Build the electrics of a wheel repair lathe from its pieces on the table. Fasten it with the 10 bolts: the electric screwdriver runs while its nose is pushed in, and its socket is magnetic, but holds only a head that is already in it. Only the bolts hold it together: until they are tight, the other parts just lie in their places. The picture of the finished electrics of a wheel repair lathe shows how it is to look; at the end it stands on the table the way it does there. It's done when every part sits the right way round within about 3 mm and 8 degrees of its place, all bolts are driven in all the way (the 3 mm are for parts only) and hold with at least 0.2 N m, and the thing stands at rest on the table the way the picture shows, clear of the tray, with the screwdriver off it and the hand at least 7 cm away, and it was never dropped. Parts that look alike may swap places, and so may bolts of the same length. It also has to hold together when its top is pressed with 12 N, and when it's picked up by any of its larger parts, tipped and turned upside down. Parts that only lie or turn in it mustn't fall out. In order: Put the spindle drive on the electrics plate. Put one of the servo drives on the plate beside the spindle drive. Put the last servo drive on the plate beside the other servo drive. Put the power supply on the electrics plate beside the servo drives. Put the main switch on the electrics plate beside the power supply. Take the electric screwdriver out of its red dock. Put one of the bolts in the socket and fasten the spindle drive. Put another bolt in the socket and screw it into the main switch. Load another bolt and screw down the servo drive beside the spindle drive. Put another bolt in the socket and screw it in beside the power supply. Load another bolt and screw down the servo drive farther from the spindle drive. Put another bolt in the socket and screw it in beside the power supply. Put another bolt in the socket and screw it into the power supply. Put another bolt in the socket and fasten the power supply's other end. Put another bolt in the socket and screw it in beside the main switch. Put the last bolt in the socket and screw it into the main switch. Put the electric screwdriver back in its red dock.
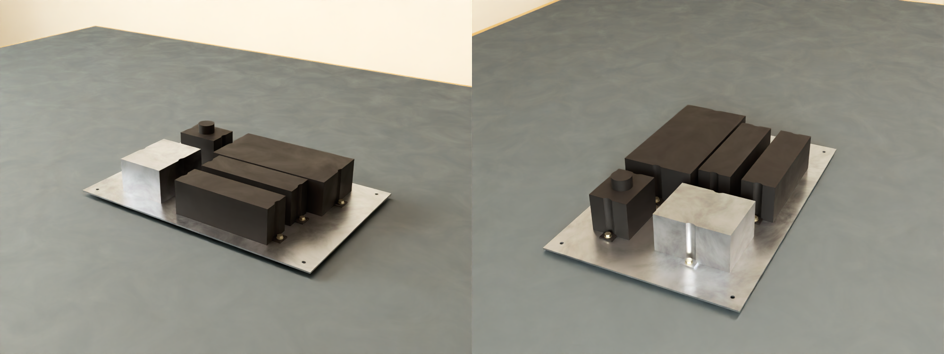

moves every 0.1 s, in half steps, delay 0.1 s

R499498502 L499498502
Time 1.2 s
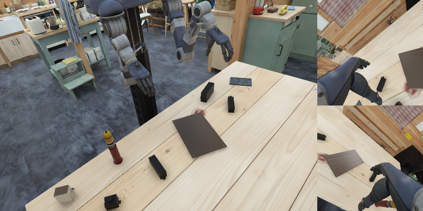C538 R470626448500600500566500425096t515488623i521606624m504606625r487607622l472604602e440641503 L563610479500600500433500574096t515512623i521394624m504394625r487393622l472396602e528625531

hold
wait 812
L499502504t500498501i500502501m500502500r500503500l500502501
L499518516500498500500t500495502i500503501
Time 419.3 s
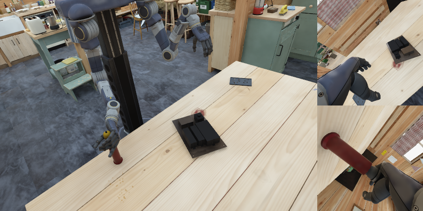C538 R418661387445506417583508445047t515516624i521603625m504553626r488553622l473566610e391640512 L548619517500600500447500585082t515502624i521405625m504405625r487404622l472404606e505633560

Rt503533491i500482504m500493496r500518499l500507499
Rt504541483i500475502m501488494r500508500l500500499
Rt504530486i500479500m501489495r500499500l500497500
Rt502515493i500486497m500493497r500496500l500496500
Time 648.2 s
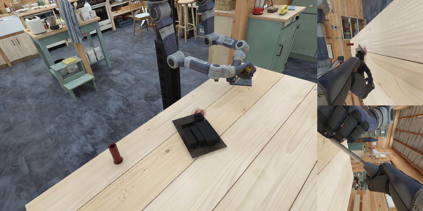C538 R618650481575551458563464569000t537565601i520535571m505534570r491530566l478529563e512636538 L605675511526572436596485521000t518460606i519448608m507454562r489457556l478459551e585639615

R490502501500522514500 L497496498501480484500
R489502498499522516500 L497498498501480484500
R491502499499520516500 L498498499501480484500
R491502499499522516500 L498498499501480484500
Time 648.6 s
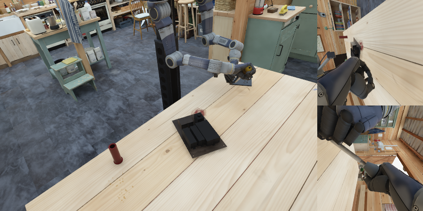C538 R616651479562558447576473559000t537565601i520535571m505534570r491530566l478529563e510637541 L605675511543569442590474535000t518460607i519448608m507454562r489457556l478459551e581640618

R490502501499522516500r498513491 L497498501501480484500
R489500502499520516500l502511485 L497498501501480484500
R487500501499520516500t497505498 L497496501501480484500
R487500501500522514500m501509488 L498498499500480486500
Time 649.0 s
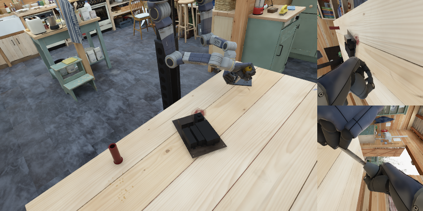C538 R614651478546563438587483547000t537565601i520535571m505534570r491530566l478529563e510638543 L605675511559564450580463547000t518461607i519448608m507454562r489457556l478459551e579640620

R487500501500520514500 L498498499500482486500
hold
Rm500509488 L500496500499496497500
L500500500t502481487i503515489
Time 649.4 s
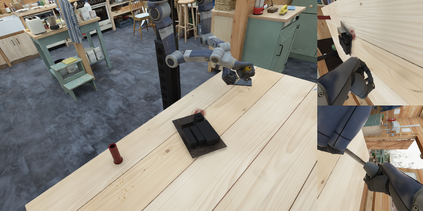C538 R612652477534566433592490537000t536565602i520535571m506534570r491530565l479529563e511638544 L605674511568559457572457555000t519460606i520450606m507454562r489457556l478459551e579640620

Lt502482488
hold
Rt497505496
hold
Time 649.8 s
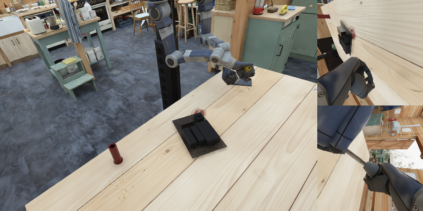C538 R611652477534565433592490537000t536565602i520535571m506534570r491530565l479529563e510638544 L605674511569559457571457555000t519459606i520451607m507454562r489457556l478459551e579640620

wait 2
Rt498505498i501507483
Lt502485490i503512491m500501501r500500501l500500501
Lt500494495i501503496m500501505r500501504
Rm499509488 Lt499504499i499492500m499501509r501503505l501502505
Lt499508501i498489501m499501509r500501505l501502507
Lm500501507
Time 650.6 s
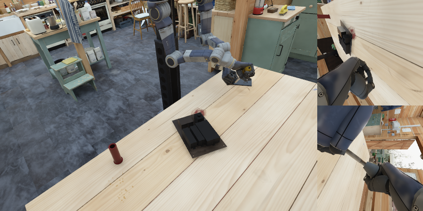C538 R612652478534566433592490537000t536565602i519535571m505534570r491530565l479529563e511638544 L605674511569559457571457555000t518462605i519444606m506456571r490460561l479460556e579640620

Rm500509488r499513491 Lt499506501r500500502l500500504
Lt500502500r500500502
Lr500500502
R498494499 Lt500499500r500500502
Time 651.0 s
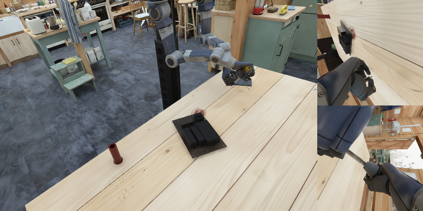C538 R612652478534566433592490537000t536565602i520535571m505534570r491530566l479529563e511638544 L606674511569559457571457555004t518467606i518439608m507457574r490459564l478460559e579640620

R499488494 Lr500500502
R501482491
R500478488
R499484490
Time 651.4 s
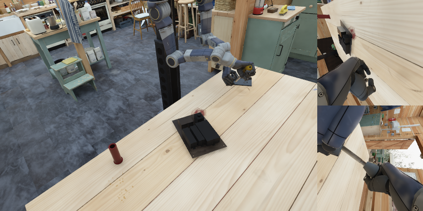C538 R612649476534566433592490537000t536565602i520535571m505534570r491530566l479529563e512637543 L606675511568559457572457555004t518467606i518439608m507457574r490459566l478460560e579640620

R499490497
hold
Ri502507483l502511486
hold
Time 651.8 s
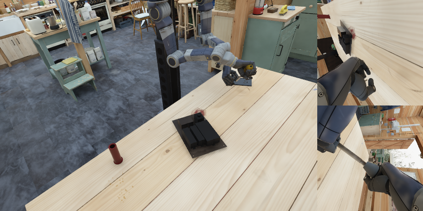C538 R612648475534566433592490537000t536565602i520535571m505534570r491530566l479529563e513637542 L606675511568559457572457555004t518467606i518439608m507457574r490459566l478460560e579640620

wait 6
Rl501511485
hold
hold
Rr498513491
Rt498505497
hold
hold
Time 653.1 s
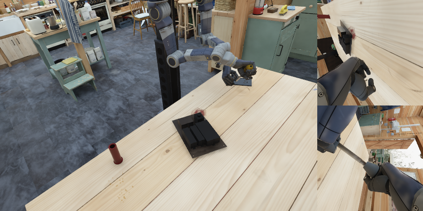C538 R612648475534566433592490537000t537565602i520535571m505534570r491530566l478529563e513637542 L606675511568559457572457555004t518467606i518439608m507457574r490459566l478460560e579640620

hold
hold
hold
hold
hold
Rm501509488
hold
Rt497505497
Rm500509488
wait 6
Ri501507483
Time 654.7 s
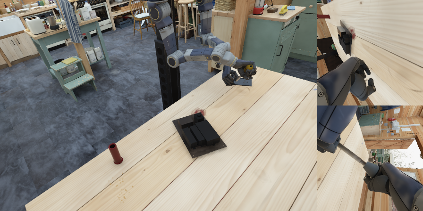C538 R612648475534566433592490537000t536565602i519535571m505534570r491530566l478529563e513637542 L606675511568559457572457555004t518467606i518439608m507457574r490459566l478460560e579640620

Rm499509488
hold
hold
hold
Rm500509488
hold
Rt498504497
hold
hold
Rr499513491l501510485
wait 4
Ri502507483
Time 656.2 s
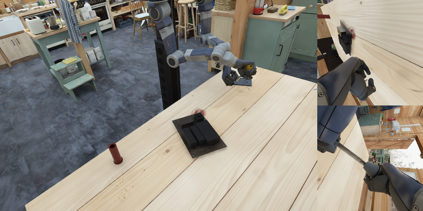C538 R612648475534566433592490537000t536566601i519535571m505534570r491530566l478529563e513637542 L606675511568559457572457555004t518467606i518439608m507457574r490459566l478460560e579640620

hold
hold
hold
Rt498504498
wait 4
Rl502511485
Rt498504498
R497484491m501509488 L500496512499496502500
R491464473 L500492526498492503500
R479460467499510502500 L503494528496484509500
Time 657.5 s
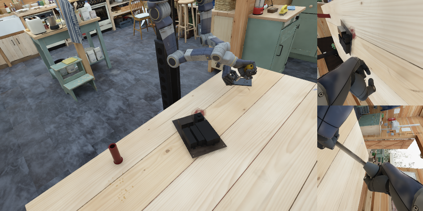C538 R611645472534566433592490537000t536565601i520535571m506534570r491530566l478529563e514636540 L606674513569559459570459558004t518467606i518439608m507457574r490459566l478460560e577640622

R461474472494522506500m500509488 L508500520493474514500
R445488481490528508500 L513502513491470518500
R437494483488532507500 L515504514491468518500
R432500484490536508500 L516504515489468517500
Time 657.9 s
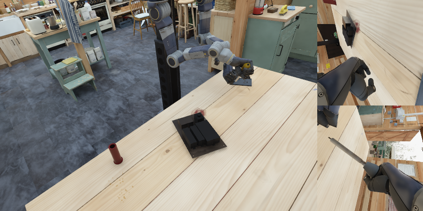C538 R600642466517562424598496519000t536565601i520535571m506534570r491530566l478529563e511638544 L608675517569566470561471574004t518467606i518439608m507457574r490459566l478460560e575640624

R429504485489536510500 L516504515489468517500
R432504484489534510500r498512491 L519504515491468518500
R433502482487534508500 L522504517491468518500
R433500482487536508500m499509488 L524506518491468518500
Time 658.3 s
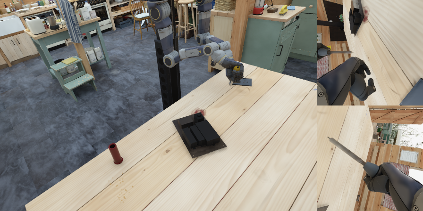C538 R584643462492555417600503493000t536565601i520535571m506534570r491530566l479530563e505639549 L613676521565574481544484589004t518467606i518439608m507457574r490459566l478460560e574640626

R432502484490536508500 L524506518491468518500
R432500484490534508500 L523506520491468518500
R430500483489534510500i501507483 L522506521491468518500
R430502483489536510500 L522506521491468518500
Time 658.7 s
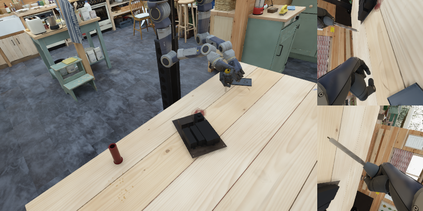C538 R568643457467547418594507467000t536565602i520535571m505534570r491530566l479530563e502640551 L618678525558581491522495597004t518467606i518439608m507457574r490459566l478460560e572640628

R432502484489536510500 L521506519491468518500
R433502482487534508500 L523506520492468516500
R432502480488534507500m500509488 L523506520492468516500
R430502478490534508500r499512490l501510486 L522506521491468518500
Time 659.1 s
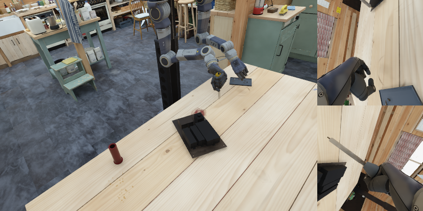C538 R552644453444537426581508442000t536565601i520535571m505534570r491530566l479530563e501640552 L622680529548588498498504600004t518467606i518439608m507457574r490459566l478460560e572640628

R429500480490534508500t497505498 L523508520491468518500
R431502481490536508500 L525506521491466518500
R431502481487536508500 L526504522491466518500
R432500480487534508500 L525506524489468517500
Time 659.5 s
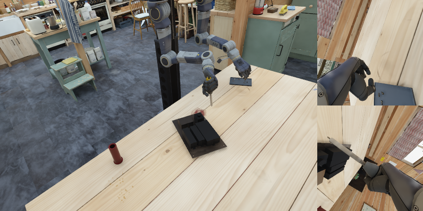C538 R536644449424526441563507422000t536565602i520535571m505534570r491530565l478530563e502640551 L628682534535594502472509596004t518467606i518439608m507457574r490459566l478460560e571640628

R430500478490534508500 L524506523491468518500
R428502479488534507500 L524506523491468518500
R429504477488534507500 L525506521491468518500
R435504479491530506500e527494484 L525508524491468518500
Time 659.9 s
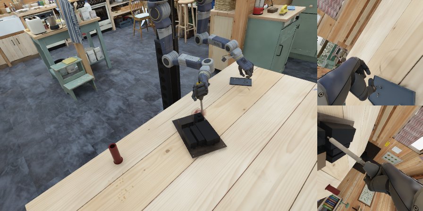C538 R520645445410516461540502408000t536565602i520535571m505534570r491530565l478530563e506639548 L632684538521598501448510585004t518467606i518439608m507457574r490459566l478460560e571640628

R445502481492526505500 L526506522492468516500
R460500488493520503500 L523506520492472516500
R469500492493514503500 L518504516491476513500
R480500494496510502500i502507483 L512504515493482510500
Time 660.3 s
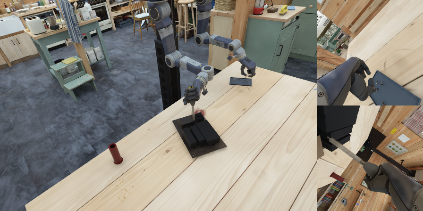C538 R511645442404511475525498403000t536565602i519535571m505534570r491530565l478530563e510638545 L637686542509600498430507571004t518467606i518439608m507457574r490459566l478460560e571640627

R485500497 L510502511497486508500
R491498499498504499500t498505496r498512491 L507500507499490504500
R493498500 L506500506499494502500
R497496501499502497500 L502502504499496502500
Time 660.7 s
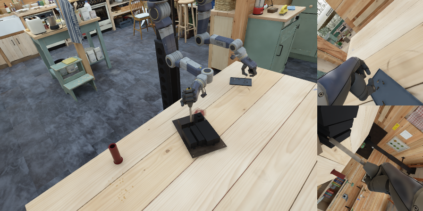C538 R508645441403510478522497402000t536565601i520535571m505534570r491530565l478530563e511638543 L639686544505600497424506565004t518467606i518439608m507457574r490459566l478460560e572640627

L501500503499498502500
hold
hold
Rt498505498m500509487
R499498502
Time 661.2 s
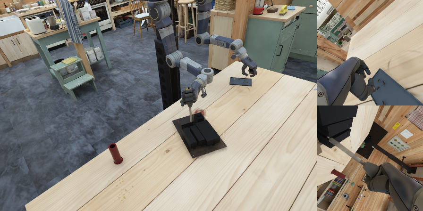C538 R508645441403510479521497402000t536566601i520535571m505534570r491530565l478530563e511638543 L639686544504600497424505564004t518467606i518439608m507457574r490459566l478460560e572640627

L499500502
hold
Rt498505497r499512491l501510485
hold
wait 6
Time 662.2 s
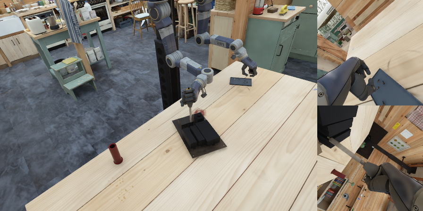C538 R508645441403510479521497402000t537565602i520535571m506534570r491530565l478530563e511638543 L639686544504600497424505565004t518467606i518439608m507457574r490459566l478460560e572640627

Rl501510486
hold
Rt497505497
hold
Ri501507483
hold
Rr499512490
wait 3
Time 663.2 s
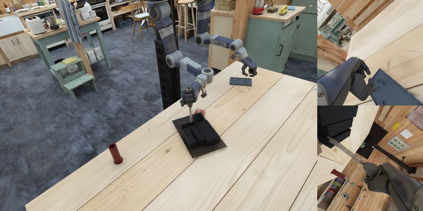C538 R508645441403510479521497402000t536565602i520535571m506534570r491530565l478530563e511638543 L639686544504600497424505565004t518467606i518439608m507457574r490459566l478460560e572640627

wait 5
Rr498512491
R501502503
R502514501497500498500
R503524499
R501526498498500499500
